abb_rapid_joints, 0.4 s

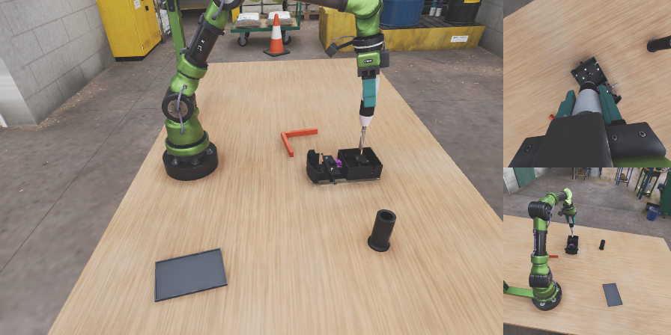R joints -7 27 -13 76 -22 80 -12, 510 -36 229, 17 -11 -98, -26 -96 6, 40. Camera 260 -793 579, -7 80 -60, 100 5 -5
MoveAbsJ [-7.2,27.0,-12.9,75.6,-22.4,79.8,-11.6], vmax, fine, tool0;
g_MoveTo 39.9;

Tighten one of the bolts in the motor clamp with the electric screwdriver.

MoveAbsJ [-9.8,27.7,-12.3,77.5,-22.1,77.0,-7.2], vmax, fine, tool0;
g_MoveTo 29.9;
